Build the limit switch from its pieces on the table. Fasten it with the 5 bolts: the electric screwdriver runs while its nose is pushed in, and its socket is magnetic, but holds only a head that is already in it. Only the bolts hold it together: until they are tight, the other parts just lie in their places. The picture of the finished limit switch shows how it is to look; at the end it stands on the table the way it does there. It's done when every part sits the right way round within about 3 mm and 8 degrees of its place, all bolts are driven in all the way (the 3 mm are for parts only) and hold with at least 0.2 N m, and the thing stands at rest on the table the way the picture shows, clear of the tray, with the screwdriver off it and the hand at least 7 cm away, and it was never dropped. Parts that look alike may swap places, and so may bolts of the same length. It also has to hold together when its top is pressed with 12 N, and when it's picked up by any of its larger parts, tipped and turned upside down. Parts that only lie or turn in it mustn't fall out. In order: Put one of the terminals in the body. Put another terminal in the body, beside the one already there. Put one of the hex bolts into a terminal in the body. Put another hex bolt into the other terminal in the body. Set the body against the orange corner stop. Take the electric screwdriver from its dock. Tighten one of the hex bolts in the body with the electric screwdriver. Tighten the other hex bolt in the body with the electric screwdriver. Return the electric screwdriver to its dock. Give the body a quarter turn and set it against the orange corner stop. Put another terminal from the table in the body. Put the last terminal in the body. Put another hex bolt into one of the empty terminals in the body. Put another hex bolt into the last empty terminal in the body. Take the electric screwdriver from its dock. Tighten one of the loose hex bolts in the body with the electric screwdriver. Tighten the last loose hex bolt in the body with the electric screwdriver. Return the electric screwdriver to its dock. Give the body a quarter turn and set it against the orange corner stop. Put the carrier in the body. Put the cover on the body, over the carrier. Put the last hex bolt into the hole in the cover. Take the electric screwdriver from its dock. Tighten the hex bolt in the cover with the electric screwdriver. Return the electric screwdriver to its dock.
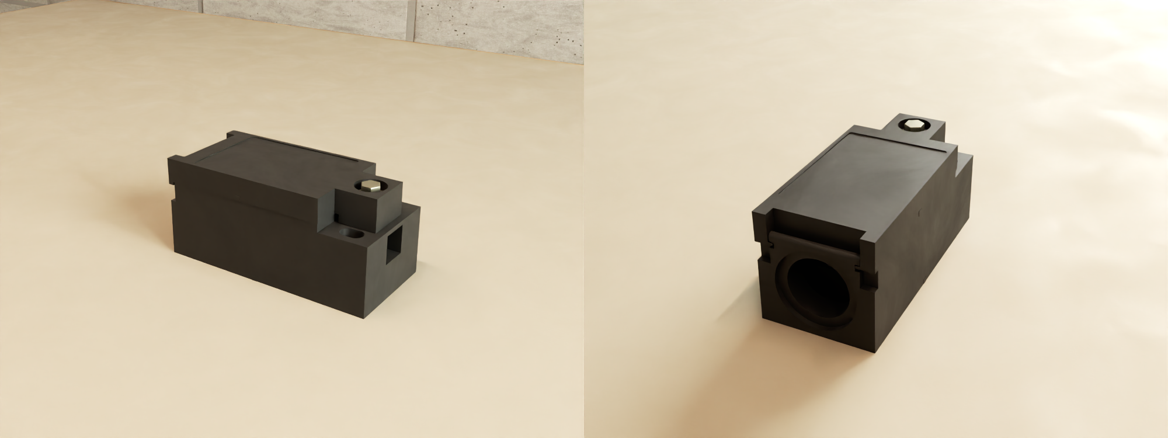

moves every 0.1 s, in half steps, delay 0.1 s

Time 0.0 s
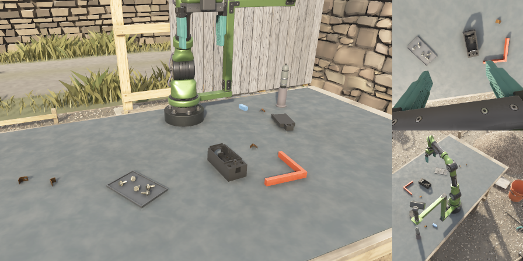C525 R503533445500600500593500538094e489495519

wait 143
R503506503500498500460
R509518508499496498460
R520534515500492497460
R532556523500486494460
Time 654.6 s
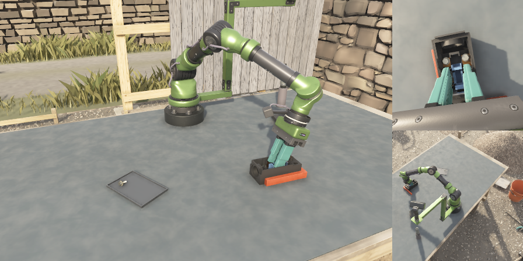C525 R555615433467594489469500595023e516531481

R505452506500506497500
R508450525502514496540
R518456558502526496540
R526466587502538493540
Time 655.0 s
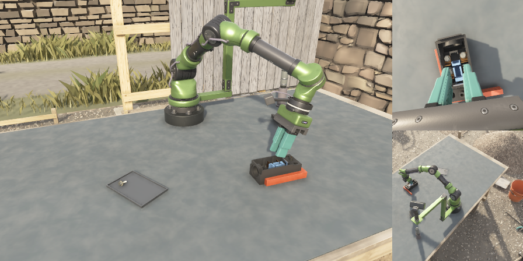C525 R556605435468595491474500597023e515527484

R530478598504546492540
R532488601506552492540
R535496604509556495533e497486513
R534498602510560497500
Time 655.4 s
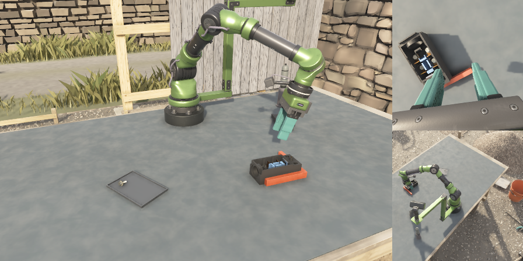C525 R563600455473596503507499600057e514519490

R532500601510564499500
R534502602513566503500
R534506602515566506500
R535508601515564508500
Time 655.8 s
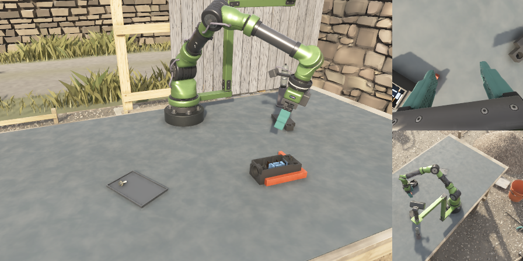C525 R569600474479596519546493589076e515517493

R535510601515562511500
R534510599516560513500
R534512599516558516500
R533516598516552516500
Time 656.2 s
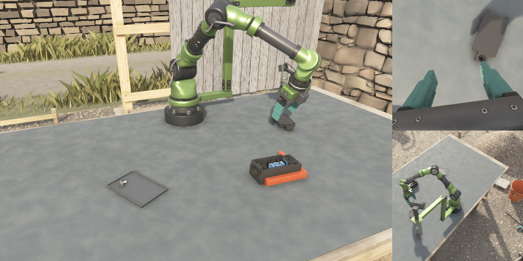C525 R577602499487591540585489552076e517516495

R530520595514544514500e517508504
R526528587513536512500
R521536569510528512500
R514538548508520509500
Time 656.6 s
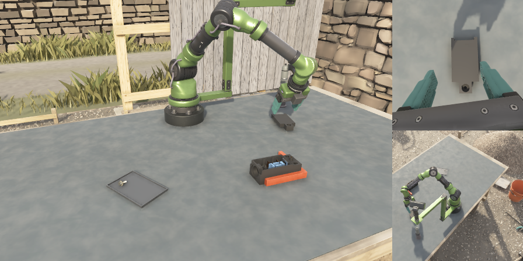C525 R584606520493585553598496520076e522518497

R508536525504512505500
R503528510501506502500
hold
R500504500
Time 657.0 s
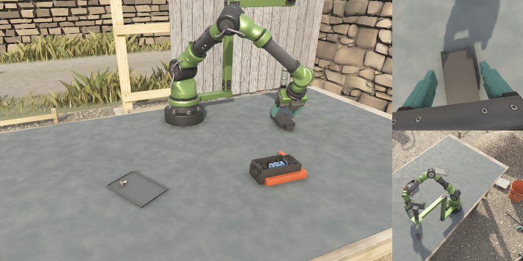C525 R586614527494582557600500510076e526521497

hold
hold
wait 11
R500504500
R502514499
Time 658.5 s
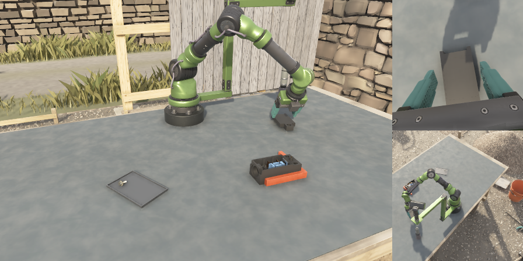C525 R586614527494582557600500510076e526521496

R502522499
R499522498
R497516500
hold
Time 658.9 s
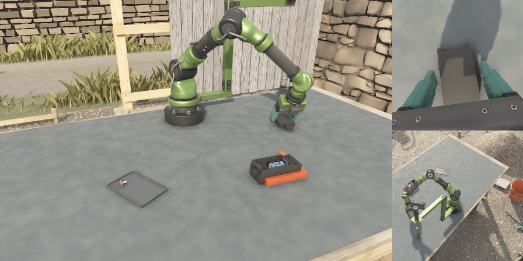C525 R586619526494582557600500510076e527524495

R500502500
R500500500500502500460
R500500500500502500460
R500500500500500500460
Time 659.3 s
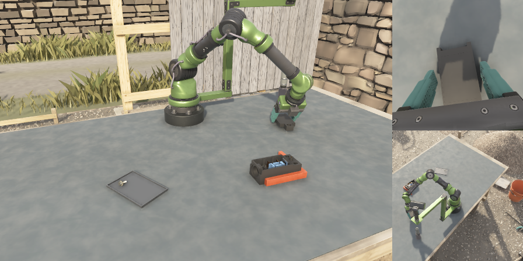C525 R586619527495582557600500509076e528524495

R500500500500500500460
R500500500500500500490
R500500500500500500490
R500500500502500499490
hold
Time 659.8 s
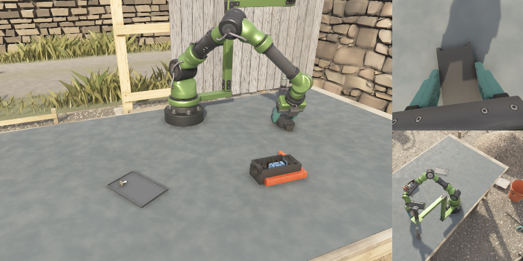C525 R586619526495582557600500509060e528524495

R500500500500500500500
hold
hold
hold
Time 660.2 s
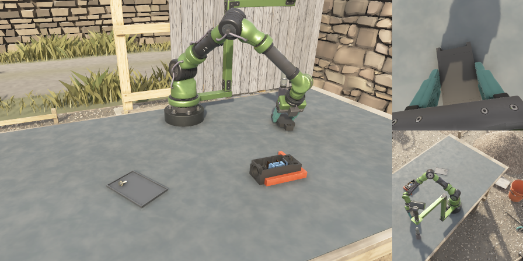C525 R586619526495582557600500509060e527524495

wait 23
R500490500500498500500
R500474497499496498500
R495460478496490498500
R484452450492480494500
R476452428488470492500
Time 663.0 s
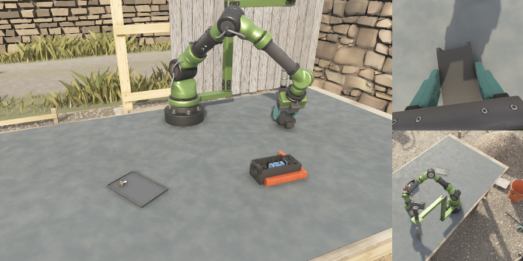C525 R585614525494583555599499513060e526521496

R470458415488462492500
R468466409486454493500
R466474403485450492500
R466480403485446494500
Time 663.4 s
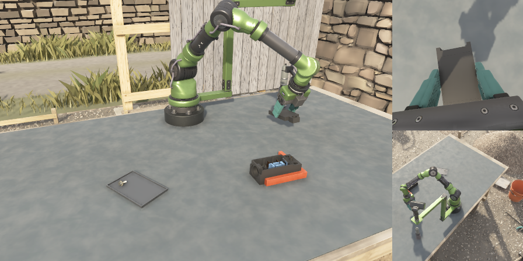C525 R579605507486588545592495539060e521518496

R464484405487442497500
R464486407489438499500
R464486405490438501500
R463486403491438505500
